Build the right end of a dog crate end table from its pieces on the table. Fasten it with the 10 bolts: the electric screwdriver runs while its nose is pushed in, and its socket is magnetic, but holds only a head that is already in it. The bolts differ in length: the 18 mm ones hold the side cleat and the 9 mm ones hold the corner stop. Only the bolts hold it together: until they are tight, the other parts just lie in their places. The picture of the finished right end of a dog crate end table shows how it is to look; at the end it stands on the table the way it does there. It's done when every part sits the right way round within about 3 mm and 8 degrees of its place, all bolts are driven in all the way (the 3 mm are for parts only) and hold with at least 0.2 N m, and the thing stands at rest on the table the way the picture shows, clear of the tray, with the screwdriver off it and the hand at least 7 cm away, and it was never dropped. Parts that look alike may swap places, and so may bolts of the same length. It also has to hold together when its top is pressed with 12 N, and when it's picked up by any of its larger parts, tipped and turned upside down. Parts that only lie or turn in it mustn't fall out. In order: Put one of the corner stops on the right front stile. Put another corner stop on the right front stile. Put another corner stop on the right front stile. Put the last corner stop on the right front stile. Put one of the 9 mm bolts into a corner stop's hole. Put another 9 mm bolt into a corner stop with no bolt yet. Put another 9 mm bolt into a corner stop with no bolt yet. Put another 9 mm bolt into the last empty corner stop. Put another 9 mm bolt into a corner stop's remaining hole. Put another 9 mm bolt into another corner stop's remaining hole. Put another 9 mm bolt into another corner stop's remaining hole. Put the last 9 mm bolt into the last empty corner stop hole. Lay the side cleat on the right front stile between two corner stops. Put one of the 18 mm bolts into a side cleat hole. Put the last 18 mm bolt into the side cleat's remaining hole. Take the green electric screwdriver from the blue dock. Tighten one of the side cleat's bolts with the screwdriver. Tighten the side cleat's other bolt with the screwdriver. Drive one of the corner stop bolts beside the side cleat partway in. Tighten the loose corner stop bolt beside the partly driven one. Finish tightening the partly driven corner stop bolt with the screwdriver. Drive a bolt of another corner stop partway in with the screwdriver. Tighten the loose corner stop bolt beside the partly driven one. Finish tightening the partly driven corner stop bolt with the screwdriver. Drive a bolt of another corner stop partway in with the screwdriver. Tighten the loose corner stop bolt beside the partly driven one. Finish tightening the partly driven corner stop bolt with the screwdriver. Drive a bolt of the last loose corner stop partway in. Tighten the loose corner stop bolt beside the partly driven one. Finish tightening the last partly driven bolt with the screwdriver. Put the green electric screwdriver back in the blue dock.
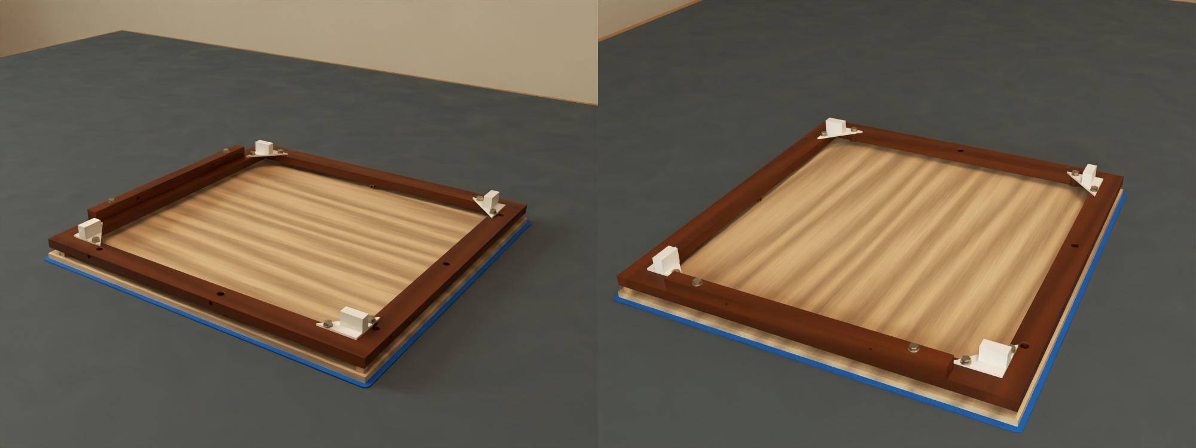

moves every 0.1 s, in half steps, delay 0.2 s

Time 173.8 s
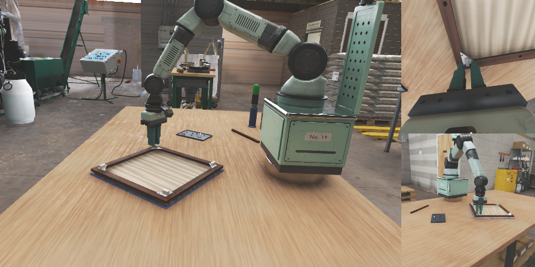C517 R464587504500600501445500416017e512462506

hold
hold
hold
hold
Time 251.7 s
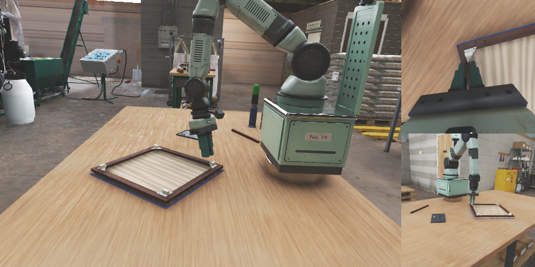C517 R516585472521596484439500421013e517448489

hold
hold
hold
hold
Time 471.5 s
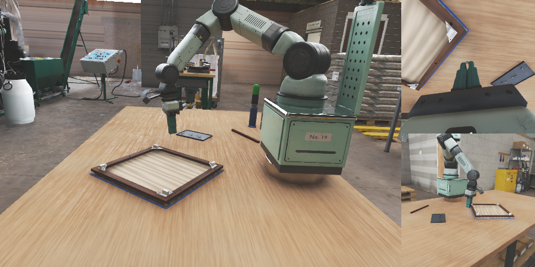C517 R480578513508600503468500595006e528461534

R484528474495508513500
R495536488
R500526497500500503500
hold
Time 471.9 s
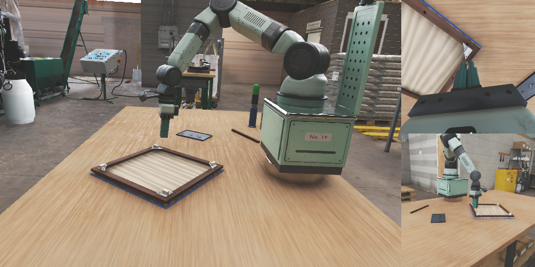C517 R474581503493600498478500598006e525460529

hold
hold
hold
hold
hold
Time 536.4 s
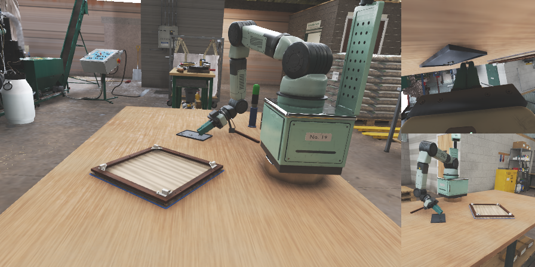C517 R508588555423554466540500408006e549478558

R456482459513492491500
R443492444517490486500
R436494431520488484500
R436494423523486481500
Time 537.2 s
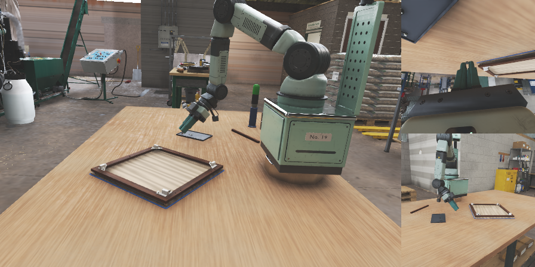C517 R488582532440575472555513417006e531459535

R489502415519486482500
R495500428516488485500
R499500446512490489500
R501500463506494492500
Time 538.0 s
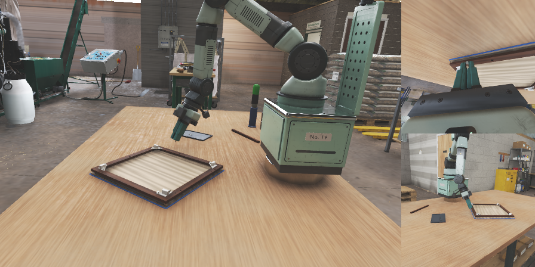C517 R484582504461590481571516431006e519450506

R535500418518484481500
R548498414519482479500
R557496414521480478500
R564492422519480477500
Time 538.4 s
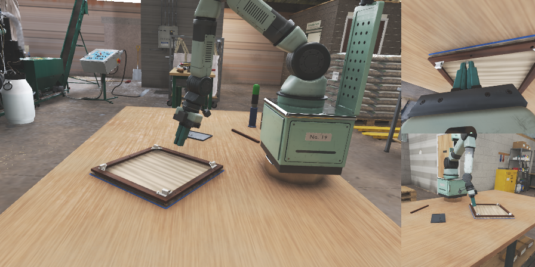C517 R490582489473596488579515441006e518446490

R568488426518482478500
R573484432518482478500
R574480442516482479500
R570486449515484481500
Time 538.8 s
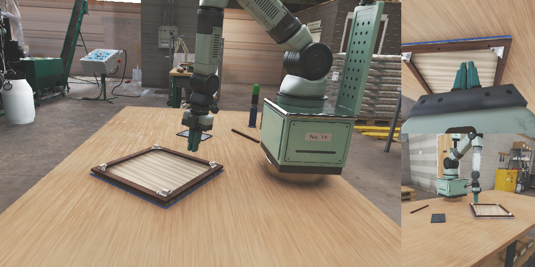C517 R503581473488599498588509453006e522442469

R558502460512486483500
R541520473507492490500
R520534487503496494500
R507530496
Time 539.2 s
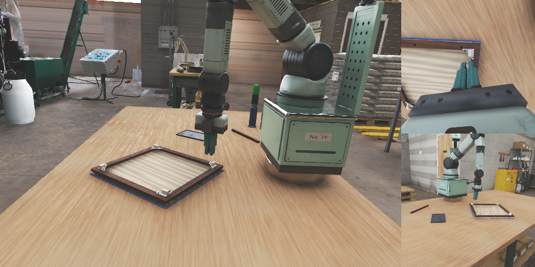C517 R518579462502600509594501466006e527439458

R501516499
hold
hold
hold
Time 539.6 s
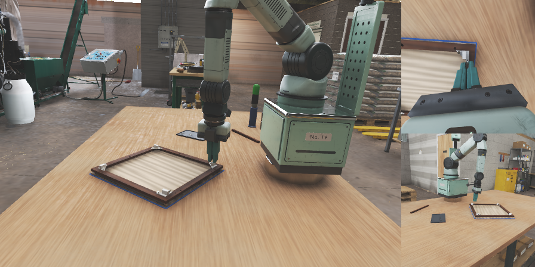C517 R520584461504599510594500466006e525444452

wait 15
R500506500
R499520499
R499526499
R499520499
R499512499
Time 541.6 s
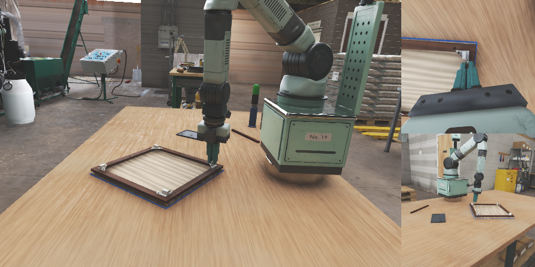C517 R520586460504599510594500466006e524446450

R501508499
R501504501
R501504501
hold
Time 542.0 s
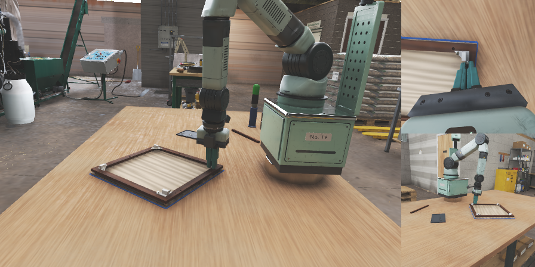C517 R520589460504599510594500466006e522449448

hold
R499500501
hold
hold
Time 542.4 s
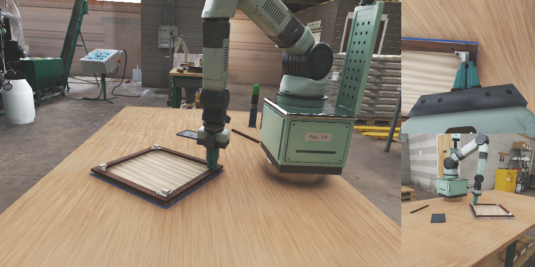C517 R520590460504599510594500466006e522450447

hold
hold
hold
hold
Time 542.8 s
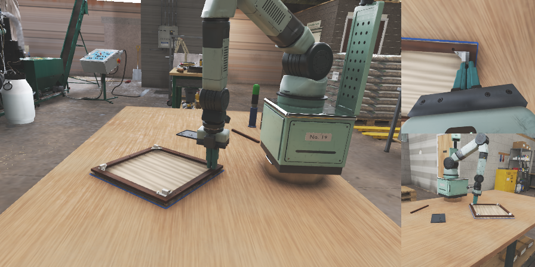C517 R520590461504599510594500466006e522450448

hold
hold
hold
hold
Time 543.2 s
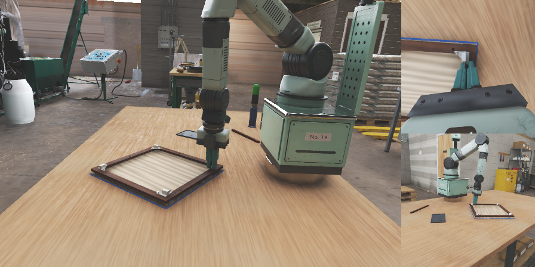C517 R520590461504599510594500466006e522450448

hold
hold
hold
hold
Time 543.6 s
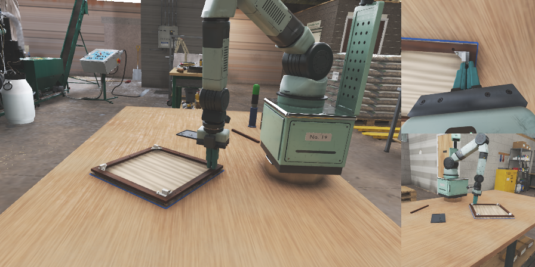C517 R520590461504599510594500466006e522450448

hold
hold
hold
hold
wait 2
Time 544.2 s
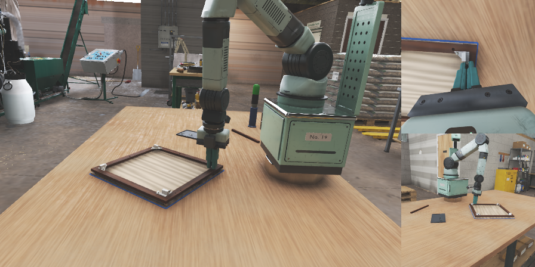C517 R520590461504599510594500466006e522450448

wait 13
R500500500503500500500
R500500500507500499500
R499500499510500496500
R500500497512500495500
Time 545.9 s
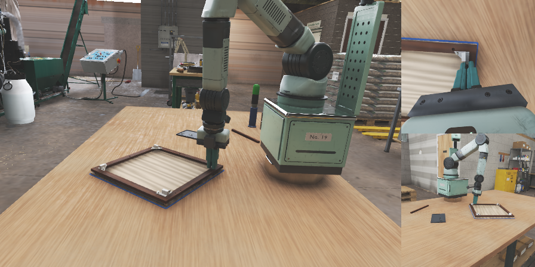C517 R520589461504599512594500466006e522450447

R500502497512500495500
R500502497510500496500
R500502500509500497500
hold
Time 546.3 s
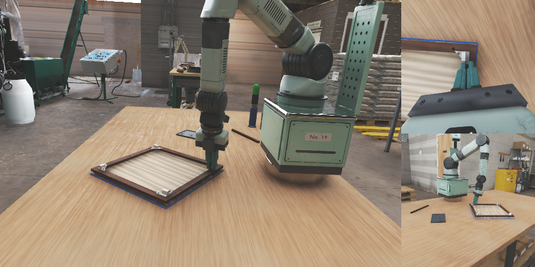C517 R519590460507598520594500466006e522451446

hold
hold
hold
hold
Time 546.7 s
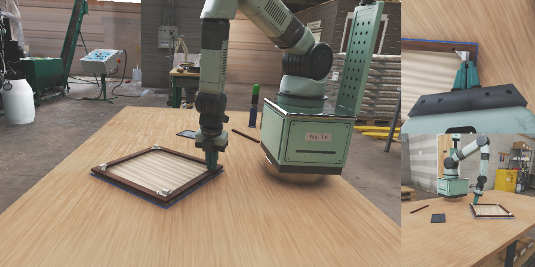C517 R520590460508597523594500466006e522451444

hold
hold
hold
hold
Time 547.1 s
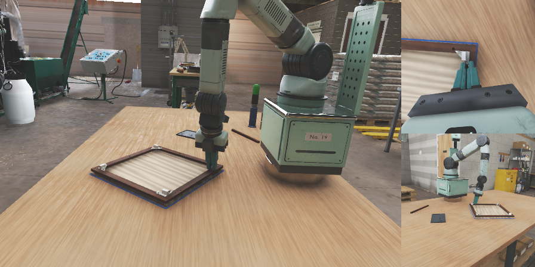C517 R520590460508597523594500466006e522451444

hold
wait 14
R499502501
hold
hold
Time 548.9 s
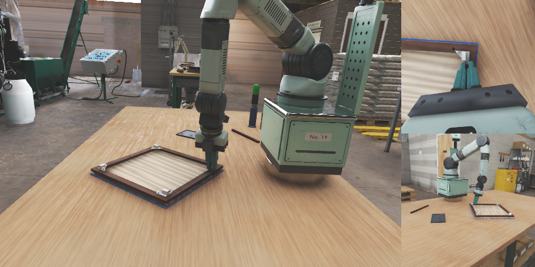C517 R520590460508597523594500466006e522451444

hold
hold
hold
hold
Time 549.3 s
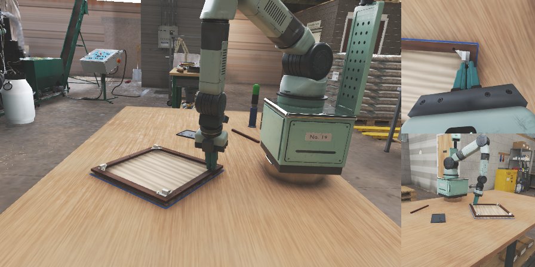C517 R519590460508597523594500466006e522452444

hold
hold
hold
hold
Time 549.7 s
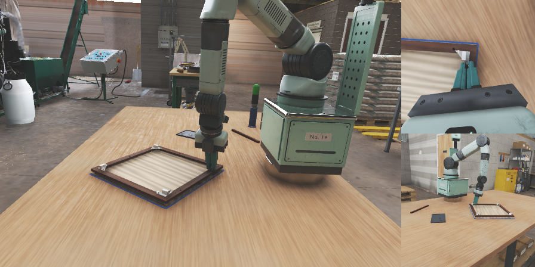C517 R519590460508597523594500466006e522452444

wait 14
R500500500501500499515
R500500500501500499505
R500500500500500500500
hold
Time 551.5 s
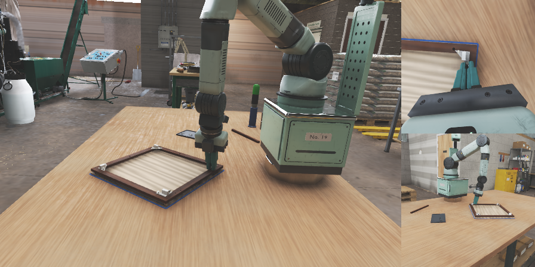C517 R519590460508597523594500467006e522452444

hold
hold
hold
hold
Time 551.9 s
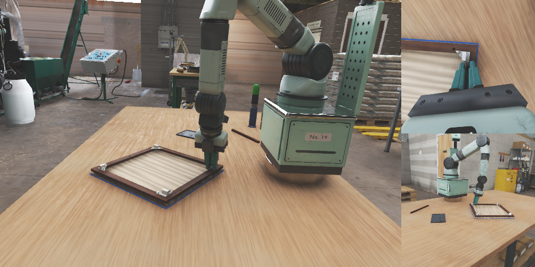C517 R519590460508597523594500467011e522452444

hold
R500494500
R500486500500500500505
R500478497
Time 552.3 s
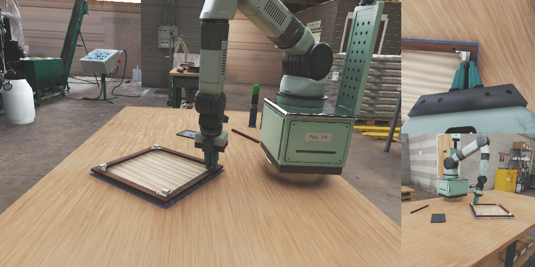C517 R519590460508597523594500467011e522452444

R499472496
R497476494500500500497
hold
hold
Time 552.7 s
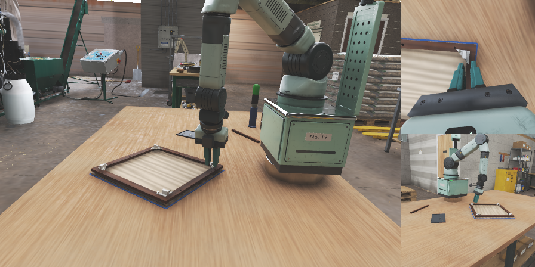C517 R519586460508597523594500466016e524447447

hold
hold
hold
hold
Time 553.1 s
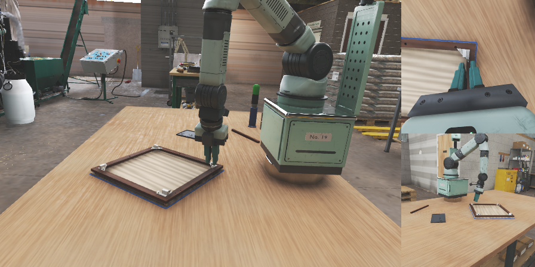C517 R519584459508597523594500467013e525446448

hold
hold
hold
hold
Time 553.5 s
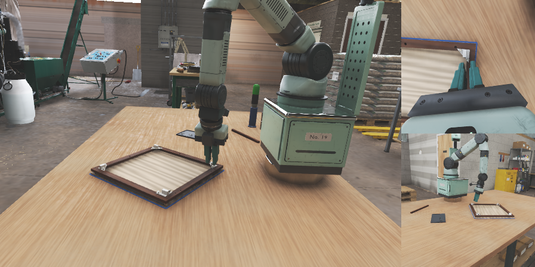C517 R519584459508597523594500467013e524446448

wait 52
R500494503500502500500
R500482508501504501500
R499480520501512501515e505482526
R499492537504522502500
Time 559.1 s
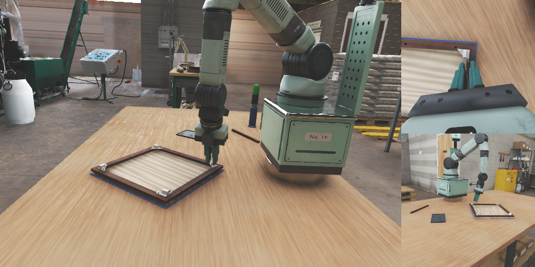C517 R519584460509597523594500466013e525446448

R495504551506528503500
R494508558507534504500
R495508559508536503500
R498506562508536503500
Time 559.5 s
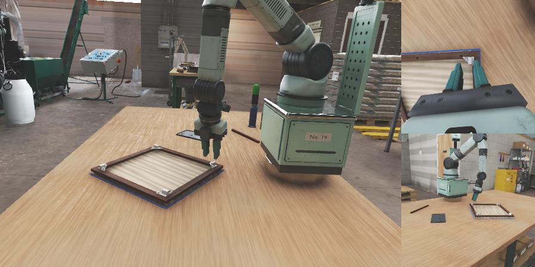C517 R519582465510597524589502455028e524444453

R501504562508536503500
R504504560508534503500
R505504561510536505500
R506502562510534505500
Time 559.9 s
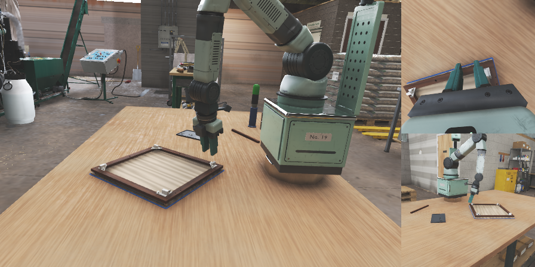C517 R518583480515595527572508431028e520446459

R509500563510534505500
R510498564510536505500
R513498561510534505500
R518498563511534503500
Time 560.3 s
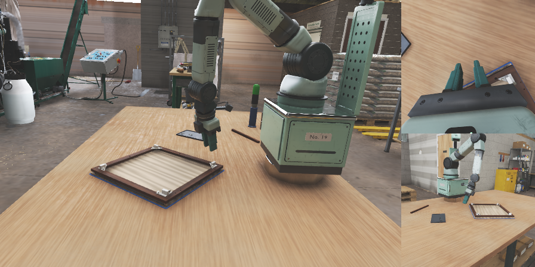C517 R519584492519594528554514417028e517448465

R521498560511534503500
R521500560510536505500
R523500560511534503500
R525500559511532503500
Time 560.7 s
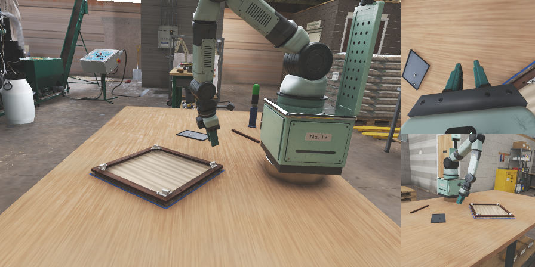C517 R523583506524592530530522407028e515450471

R529500560513534505500
R532498558513534505500
R535498558514536503500
R536500556514534503500
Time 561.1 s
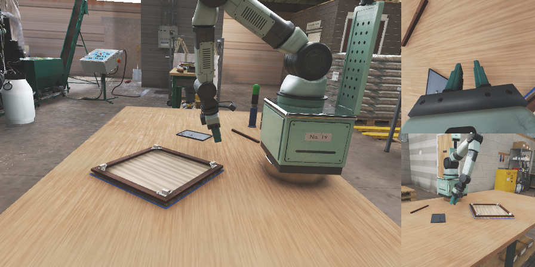C517 R528583520529591531501532405028e513452478

R538500555514534503500
R538500555514534503500
R539500554514532503500
R543502552514532503500
